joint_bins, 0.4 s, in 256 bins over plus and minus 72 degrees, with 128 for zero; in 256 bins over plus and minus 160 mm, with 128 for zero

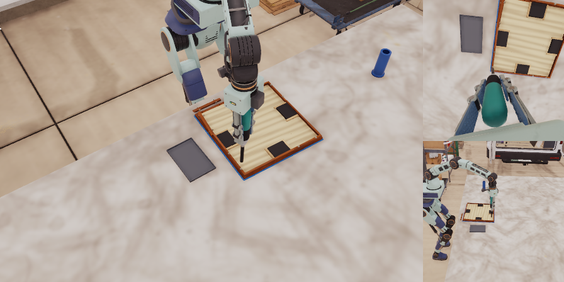R joints 30 56 5 50 -1 74 -47, 626 -306 196, 4 3 -100, -33 94 1, 35. Torso joints 344. Base. Camera 1214 -796 1099, -53 34 -78, 56 83 -1

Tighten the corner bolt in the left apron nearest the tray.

128 128 128 128 128 128 128 0 128 128 128 128
